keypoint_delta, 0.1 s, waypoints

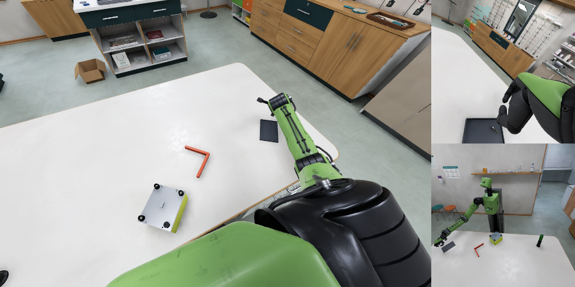R 316 599 604, 6 98 18, 60 -18 78, 1, tips 18 35 106, 18 59 108, 6 43 74, -10 41 66. Base. Head -22 56. Camera 1435, 0 83 56, 100 0 0

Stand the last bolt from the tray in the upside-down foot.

R519536470502498509497499502t500500500i500500500m500500500r500500500 B501500500 E500499
